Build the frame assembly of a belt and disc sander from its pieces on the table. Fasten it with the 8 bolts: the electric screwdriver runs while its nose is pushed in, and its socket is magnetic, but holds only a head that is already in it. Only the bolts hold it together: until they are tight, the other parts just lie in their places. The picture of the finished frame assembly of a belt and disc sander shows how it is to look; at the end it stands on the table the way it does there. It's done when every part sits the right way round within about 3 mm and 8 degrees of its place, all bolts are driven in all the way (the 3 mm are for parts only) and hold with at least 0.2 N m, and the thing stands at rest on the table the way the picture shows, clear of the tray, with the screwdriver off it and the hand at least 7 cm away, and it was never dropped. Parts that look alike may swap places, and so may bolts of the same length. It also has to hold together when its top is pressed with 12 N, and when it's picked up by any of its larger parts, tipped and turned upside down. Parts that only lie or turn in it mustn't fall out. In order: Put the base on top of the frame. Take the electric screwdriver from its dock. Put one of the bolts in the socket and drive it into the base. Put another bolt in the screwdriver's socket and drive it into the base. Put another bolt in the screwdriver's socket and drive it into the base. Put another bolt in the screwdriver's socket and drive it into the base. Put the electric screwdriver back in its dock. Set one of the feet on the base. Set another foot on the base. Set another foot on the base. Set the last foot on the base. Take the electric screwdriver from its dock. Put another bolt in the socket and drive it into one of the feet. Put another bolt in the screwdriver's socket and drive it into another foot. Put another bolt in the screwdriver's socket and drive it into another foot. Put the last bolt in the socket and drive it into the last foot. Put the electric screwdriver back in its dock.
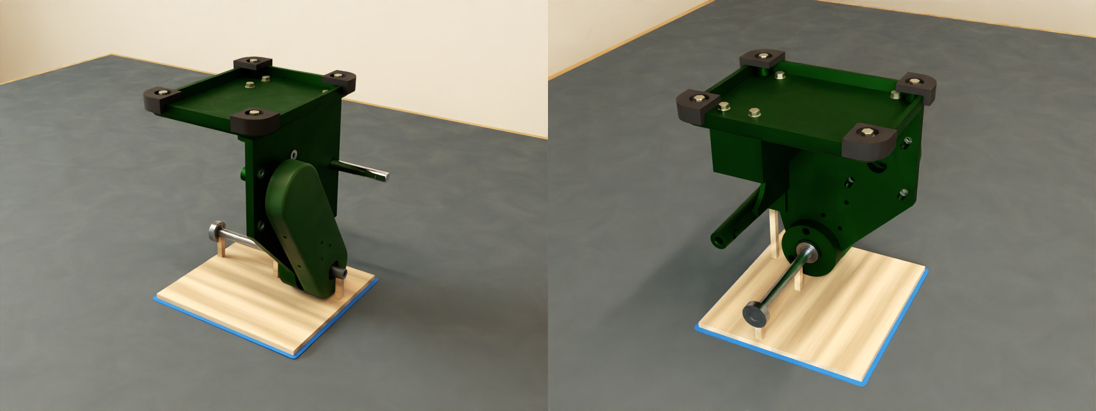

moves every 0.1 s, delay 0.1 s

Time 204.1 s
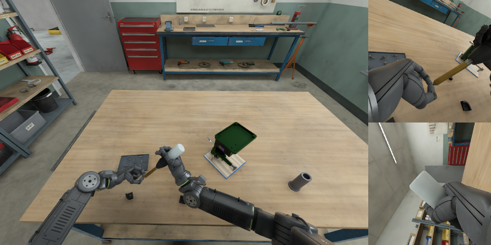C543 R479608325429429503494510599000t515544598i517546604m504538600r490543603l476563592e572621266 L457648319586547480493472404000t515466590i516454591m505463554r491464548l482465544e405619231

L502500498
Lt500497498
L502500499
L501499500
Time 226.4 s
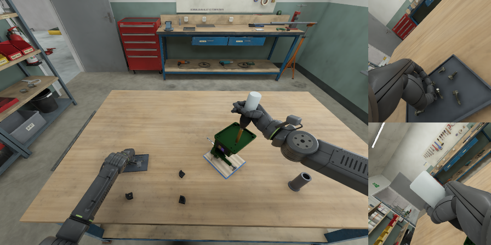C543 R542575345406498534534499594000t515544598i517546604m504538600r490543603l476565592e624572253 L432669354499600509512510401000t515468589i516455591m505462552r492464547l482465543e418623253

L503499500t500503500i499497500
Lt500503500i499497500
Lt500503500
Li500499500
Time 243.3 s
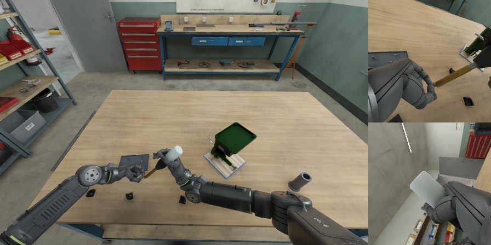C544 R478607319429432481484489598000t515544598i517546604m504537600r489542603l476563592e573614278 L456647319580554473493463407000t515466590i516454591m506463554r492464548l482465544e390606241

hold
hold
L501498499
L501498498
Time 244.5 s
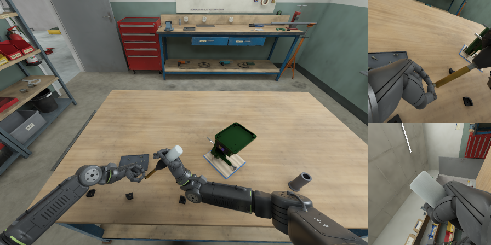C544 R478607319429432481484489598000t515544598i517546604m504537600r490542603l476563592e573614278 L457647319580554473493463407000t515466590i516454591m506463554r492464548l482465544e390606240

L501499500
L501498500
hold
L502498499
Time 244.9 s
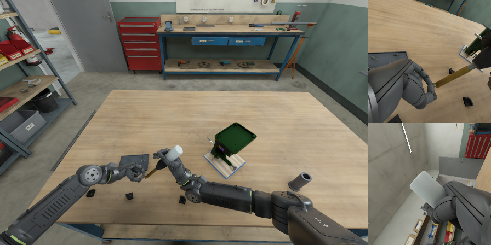C544 R478607319429432481484489598000t515544598i517546604m504537600r490542603l476563592e573614278 L457647319580554473493463407000t515466590i516454591m506463554r492464548l482465544e390606241

Lt501496498
Rr499500500l501499500
hold
hold
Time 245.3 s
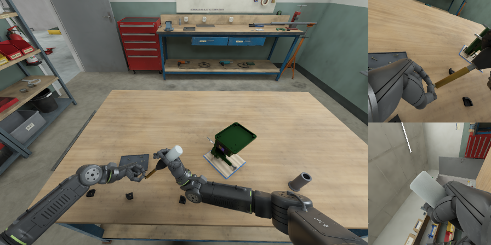C544 R478607319429432481484489598000t515544598i517546604m504537600r489542603l476562592e573614278 L457647319580554473493463407000t515466590i516454591m506463554r492464548l482465544e390606241

Rr500499500
hold
hold
Rr500501501
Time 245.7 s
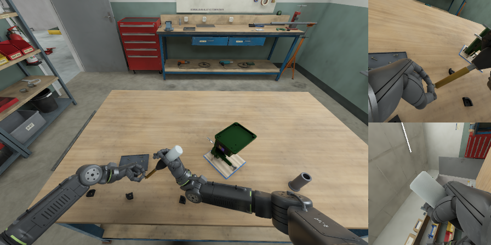C544 R478607319429432481484489598000t515544598i517546604m504537600r489542603l477562592e573614278 L457647319580554473493463407000t515466590i516454591m506463554r492464548l482465544e390606241

Rl499500500
hold
hold
Rl501500500
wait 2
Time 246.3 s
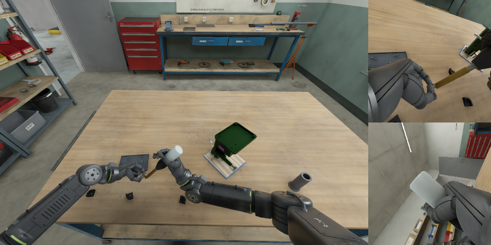C544 R478607319429432481484489598000t515544598i517546604m504537600r489543604l475563592e573614278 L457647319580554473493463407000t515466590i516454591m506463554r492464548l482465544e390606241

hold
hold
Rl499500500
hold
hold
hold
Rl501499500
hold
hold
Li501504498
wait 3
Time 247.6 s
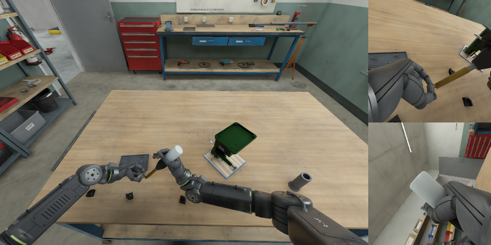C544 R478607319429432481484489598000t515544598i517546604m504537600r489543604l476562592e573614278 L457647319580554473493463407000t515466590i516454591m506463554r492464548l482465544e390606241

L501499499
hold
Rr501499499 L502499499t500498499i500502499
Lt500501500i500499500
hold
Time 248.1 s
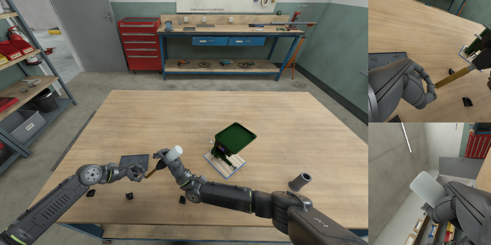C544 R478607319429432481484489598000t515544598i517546604m504537600r490543603l476562592e573614278 L457647319580554473493463407000t515466590i516454591m506463554r492464548l482465544e390606241

Rr500497499 Lt500502500i500498500
hold
Lm500501503r500501502l500501502
Rr500501500 L500499499t500504500i499496500m500500505r500501504l501502503
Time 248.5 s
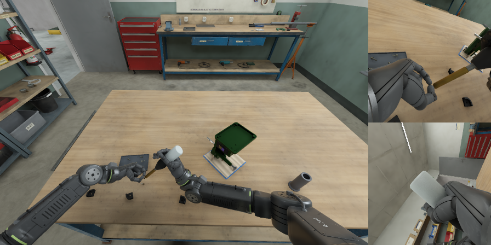C544 R478607319430432481484489598000t515544598i517546604m504537600r490541603l476562592e573614278 L457647319580554473493463407000t515468590i516452591m506463554r492464548l482466544e390606241

Rr500502501 L498499499t500502500i499499500m500500505l501501505
R502498499 L494499500t500505500i499496500m500500505r500500503
R504496499r500498499 L490499501m500500504l500500503
R509490500500501499500 L486499503502501502500m500501503r500500502
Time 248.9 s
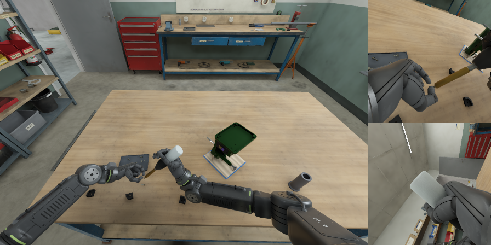C544 R478607319430432481484489598000t515544598i517546604m504537600r490543604l476562592e573614278 L455646320580554473493463407004t515472590i515449591m506463560r492465553l482467549e390606241

R514484502500502497500 L482499506504502505500t500502501m500500502
R522475505499504495500 L480499510507503509500l500500501
R529466509499506492500e539482498 L478499513509504512500r500500501
R536458512498508489500 L478499515511505515500r500501501
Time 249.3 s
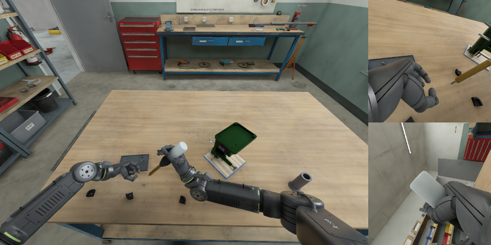C544 R484600321425435485488491599000t515544598i517546604m504537600r489541602l476562592e582610277 L449647323575562475493469405006t515474591i515448591m506463562r492465554l482467550e388603242

R541453513498509487500 L478499516512506517500t500499500
R545449513498510486500 L478500517512507518500r500501501
R547447514498511485500e549469483 L478501518512506518500
R547448515498511485500 L478504518512505519500
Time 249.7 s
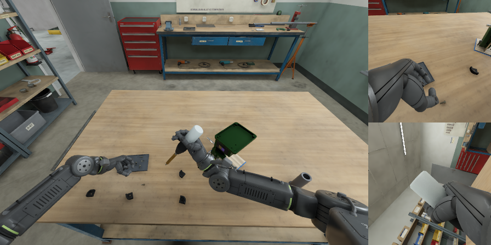C544 R498585327415448496499495600000t515544598i517546604m504537600r489541602l476562592e599601272 L440647329559578479491481402005t515473591i515448591m506463562r492466555l482467550e386601245

R545451515497511485500 L479507518511504520500
R545458515497511485500e538457486 L480510517510503521500
R547466516497511484500 L481512517509502521500
R550477518497512483500 L481516516508500521500
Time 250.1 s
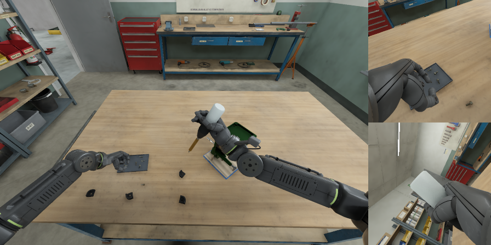C544 R511572332408462508509498600000t515544598i517546604m504537600r489541602l476562592e609592268 L433650335541590486490489401005t515473591i515448591m506463562r492466555l482467550e386600248

R553486519497513483500 L480518516508500522500
R554494518497513482500 L481519515507499522500
R554499517497513483500 L482518515507499521500
R547505514497512485500 L485516513506499518500
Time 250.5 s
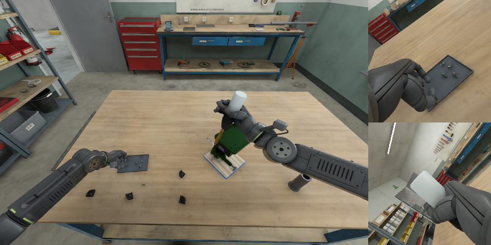C544 R531569340404484524525498597000t515544598i517546604m504537600r489541602l476562592e622572259 L425657342515599495492496400005t515473591i515448591m506463562r492466555l482467550e389603251

R538509512498510487500 L487513511505499515500
R526512509498507491500 L491508507503500511500
R517513506499504494500 L494505503502500506500
R508510503
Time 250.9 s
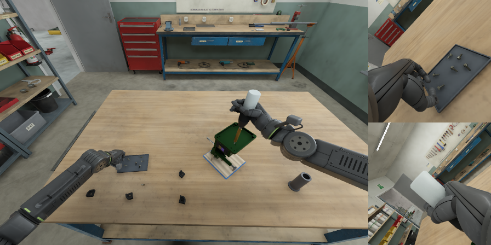C544 R541573344406496533533497594000t515544598i517546604m504537600r489541602l476562592e624568254 L421661345501600499493500400005t515473591i515448591m506463562r492466555l482467550e392605253

R504505500500501498500 L499500499
hold
Rr500500501
hold
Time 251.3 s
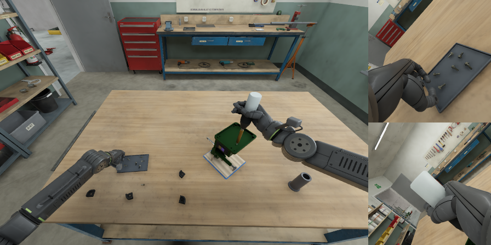C544 R542575345406497534534497594000t515544598i517546604m504537600r489542604l476562592e624568254 L421661345500600500493500400005t515473591i515448591m506463562r492466555l482467550e392605253

hold
Rr500501500
Rr500501500
hold
Rr501498499
Rr501497499
hold
hold
Rr499500500
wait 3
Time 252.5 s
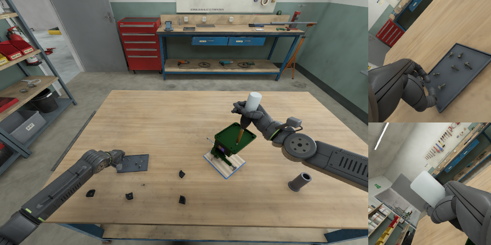C544 R542575345406497534534497594000t515544598i517546604m504537600r489542603l476562592e624568254 L421661345500600500493500400005t515473591i515448591m506463562r492466555l482467550e392605253

Rr501500500
hold
Rr501499500
Rr500498499
hold
Rr500499500 L502503499
L505507499500501500500
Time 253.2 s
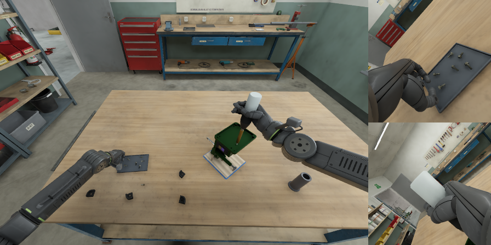C544 R542575345406497534534497594000t515544598i517546604m504537600r489542603l476562592e624568254 L421661345500600500493500400005t515473591i515448591m506463562r492466555l482467550e392606253

L508512499
Rr500501500 L509516499
L507516499500501500500
Rr500499500 L504513499
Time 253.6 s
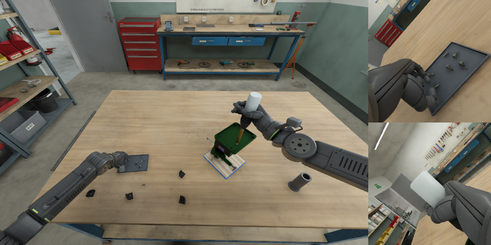C544 R542575345406497534534497594000t515544598i517547604m504537600r489543604l476562592e624568254 L424666345500600500492500400005t515473591i515448591m506463562r492466555l482467550e395608253

Rr501497499 L502508499
L500504499
Rr500499499
hold
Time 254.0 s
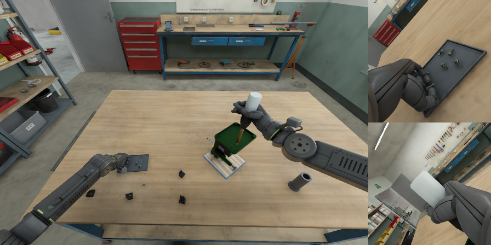C544 R542575345406497534534497594000t515544598i517547604m504537600r490542603l476562592e624568254 L424669345500600500491500400005t515473591i515448591m506463562r492466555l482467550e396609253

hold
Rr500498500 L500499499
hold
Rr500499500 L500500499
Rr500502500 L500501499
L500502499
Rr501500500 L500502499
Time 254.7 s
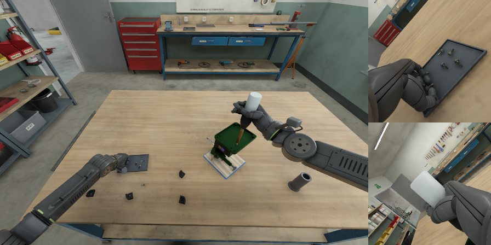C544 R542575345406497534534497594000t515544598i517547604m504537600r489543603l476562592e624568254 L424669345500600500491500400005t515473591i515448591m506463562r492466555l482467550e396609253

Rr501496499 Lt500498499i500502500
R499499499499500499500 Lt500496498i500504499m500500498r500500498l500500498
Rr500497499 Lt501494497i501506498m500500497l501500498
Rr499501500 Lt501495498i501505498r500500497
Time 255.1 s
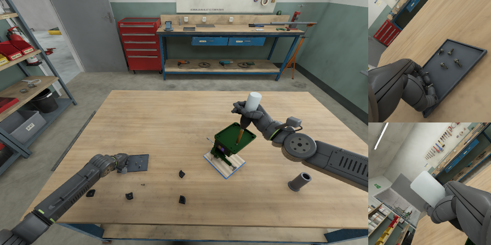C543 R542575345406497534534497594000t515544598i517546604m504537600r490541603l476562592e624568254 L424669345500600500491500400000t515470589i515451590m506463561r492466554l482467549e396609254

Rr499502501 L500501498t501496499i501504499m500500497l501500498
L500499499t500497500m500500497r500500498
Rr500498500 Lt500500501i500500501r500500498l500500498
Rr501498499 Lt500499501i500501501m500500497r500500498l500500498
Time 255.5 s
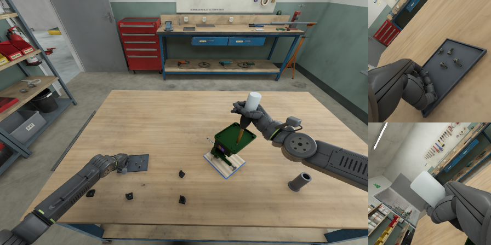C544 R542575345406498534534497594000t515544598i517547604m504537600r489544604l476562592e624568254 L425669345500600500491500400000t515467588i516454589m506463558r492466552l483467547e396609253

Rr501499499 Lt500499500r500499498
Rr500501500 Lt500498500i500502500m500500499l500499499
Rr500499500 Lt500499500i500501500
Rr500497499 Lt500498500
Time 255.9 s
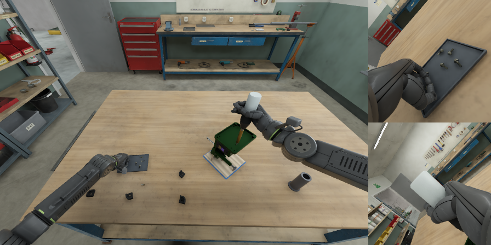C544 R542575345406498534534497594000t515544598i517547604m504537600r489543604l476562592e624568254 L425669345500600500491500400000t515467589i516454590m506463555r492466550l482466545e396609253

L499501499i500501500
Rr500499500
Rr500501500
R499499499 Lt500499500r500499500
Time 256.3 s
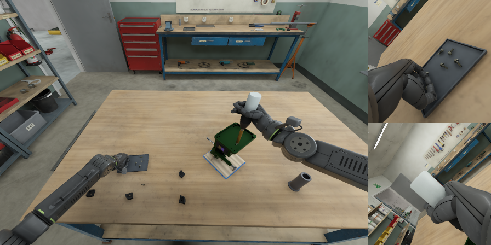C543 R542575345406497534534497594000t515544598i517547604m504537600r489543603l476562592e624568254 L424669345500600500491500400000t515466589i516454590m506463555r492466550l482466545e396609254

hold
Rr501497499 Lt500498499i500502500m500500501
L499502499
Rr500498499 Lt500497499
hold
Rr500500501
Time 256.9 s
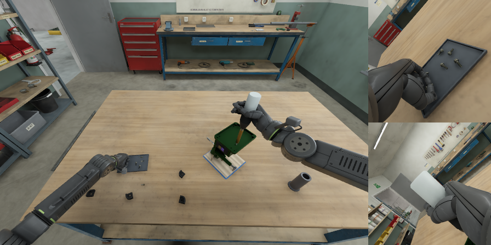C543 R542575345406497534534497594000t515544598i517547604m504537600r490541602l476562592e624568255 L424669345500600500491500400000t515466589i516455590m506463556r492465550l482466545e396609254

Rr500500501
hold
Rr500501500
Le505505498
hold
Rr500497499
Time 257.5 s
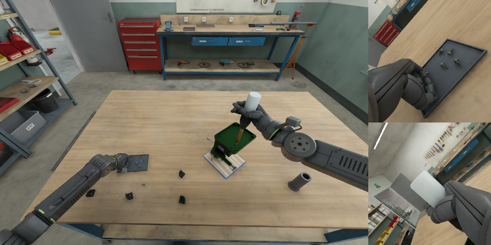C543 R542575345406497534534497594000t515544598i517547604m504537600r490544604l476562592e624568255 L424669345500600500491500400000t515466589i516455590m506463556r492465550l482466545e396610253

Rr500496498 L499501499
Rr500497499 L499500498
Rr501500500 L499498498
Rr500501501 L499495496500498500500
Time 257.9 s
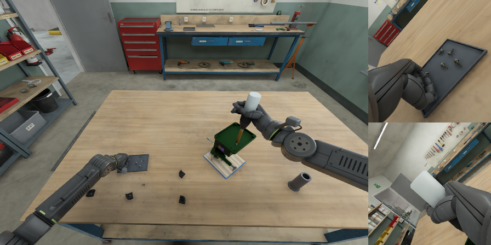C543 R542575345406497534534497594000t515544598i517547604m504537600r489541603l476562592e624568255 L424669345500600500491500400000t515466589i516454590m506463556r492465550l482466545e397610253

L499492492500494500500i500503499
Rr500499500 L499491485500489500500t501496498i501504498
L499494477501483500500i501505498m500500499r500500499
Rr500499499 L498496472501479500500t501495497i501505497m500499498l500499499
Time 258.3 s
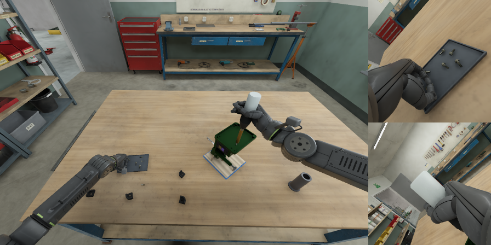C544 R542575345406498534534497594000t515544598i517547604m504537600r489543604l476562592e624568254 L424667342500600500499500400000t515466590i516454591m506463556r492465550l482466545e396611248

L497498468500476500500t501494497i501506497m500500498r500499498
L497498467500476500500m500499498l500499498
Rr500498499 L498499467500475500500r499499498
L498500469500475500500m500499499
